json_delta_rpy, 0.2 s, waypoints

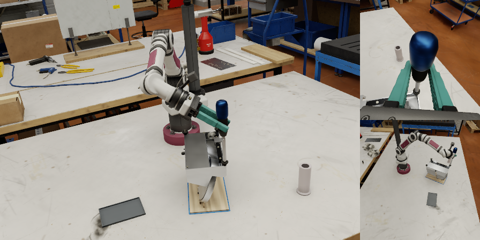R 545 -50 321, 47 70 -54, 83 -56 0, 30. Camera 1382 -471 818, -85 29 -45, 37 92 -10

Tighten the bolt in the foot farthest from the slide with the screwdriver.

{"arm": {"position": {"x": -1.0, "y": -0.1, "z": -3.9}, "rotation": {"roll": -0.2, "pitch": 0.3, "yaw": 0.0}, "grip": 0.00}}
